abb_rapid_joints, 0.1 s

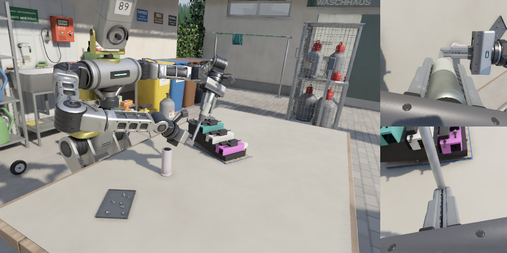R joints 73 37 -91 99 -85 28 -24, 475 26 116, 21 79 -57, 97 -26 -1, 2. L joints 87 39 -70 88 -75 83 24, 501 100 252, 4 -50 -86, -45 -78 43, 34. Torso joints 362. Base. Camera 963 -850 526, -46 83 -32, 86 51 7
T_ROB_R: MoveAbsJ [73.4,36.7,-91.0,99.3,-85.3,28.3,-24.0], vmax, fine, tool0;
T_ROB_R: g_MoveTo 1.6;
T_ROB_L: MoveAbsJ [86.7,39.2,-70.5,88.1,-75.4,82.6,23.8], vmax, fine, tool0;
T_ROB_L: g_MoveTo 33.7;
Set_torso [361.9];
Set_base [0.0,0.0,0.0];

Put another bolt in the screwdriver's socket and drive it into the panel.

T_ROB_R: MoveAbsJ [73.3,36.7,-90.6,99.5,-84.9,27.9,-24.5], vmax, fine, tool0;
T_ROB_R: g_MoveTo 0.4;
T_ROB_L: MoveAbsJ [86.3,39.2,-70.5,88.6,-75.3,82.2,23.9], vmax, fine, tool0;
T_ROB_L: g_MoveTo 23.7;
Set_base [0.1,-0.1,0.0];
